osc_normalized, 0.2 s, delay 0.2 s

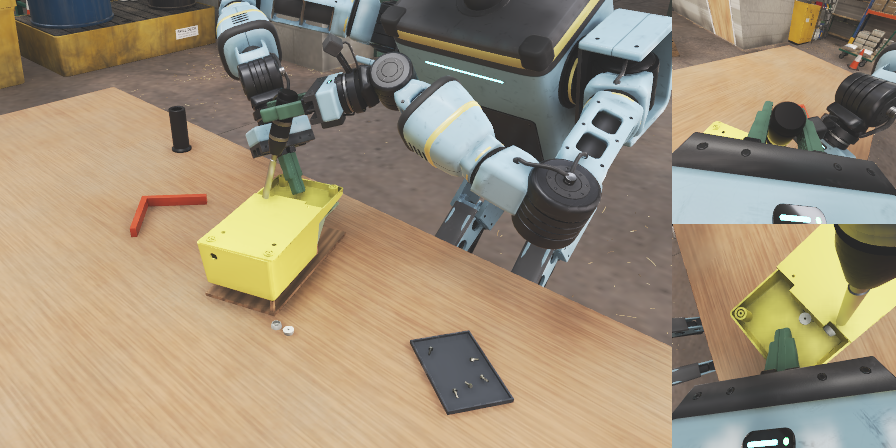R 461 -138 109, 10 55 -83, 99 -16 1, 0. L 515 -133 271, 57 -77 -29, -81 -58 -5, 32. Base. Camera 1160 668 656, -61 -61 -51, -71 70 0

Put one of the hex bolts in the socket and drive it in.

[0.000, 0.000, 0.000, 0.000, 0.000, 0.000, 1.00, 0.000, 0.000, 0.000, 0.000, 0.000, 0.000, 1.00, 0.000, 0.000, 0.000]
